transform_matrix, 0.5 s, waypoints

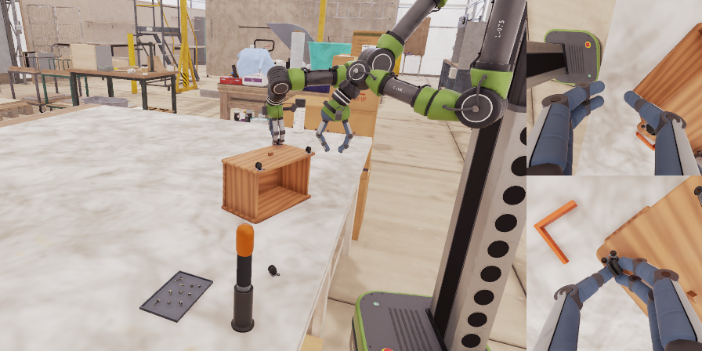R 617 -123 191, -11 0 -99, -39 92 5, 2, tips 0 -8 144, 12 14 146, -12 7 145. L 417 40 227, -6 6 -100, 100 -4 -6, 26, tips 0 22 145, 12 -21 146, -12 -21 147. Base. Camera 523 1237 565, 9 -93 -35, -99 -11 4
right matrix: -0.912 -0.394 -0.112 0.617 -0.397 0.918 0.002 -0.123 0.102 0.047 -0.994 0.191; gripper: 0.002; thumb: 0.000 -0.008 0.144; index: 0.012 0.014 0.146; middle: -0.012 0.007 0.145
left matrix: 0.041 0.998 -0.056 0.417 0.997 -0.038 0.062 0.040 0.060 -0.058 -0.996 0.227; gripper: 0.026; thumb: 0.000 0.022 0.145; index: 0.012 -0.021 0.146; middle: -0.012 -0.021 0.147
base: 0.000 0.000 0.000

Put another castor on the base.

right matrix: -0.912 -0.394 -0.115 0.617 -0.398 0.917 0.017 -0.123 0.099 0.062 -0.993 0.193; gripper: 0.024; thumb: 0.000 -0.022 0.145; index: 0.012 0.020 0.146; middle: -0.012 0.020 0.147
left matrix: 0.041 0.997 -0.063 0.418 0.997 -0.037 0.064 0.039 0.062 -0.065 -0.996 0.227; index: 0.012 -0.020 0.147
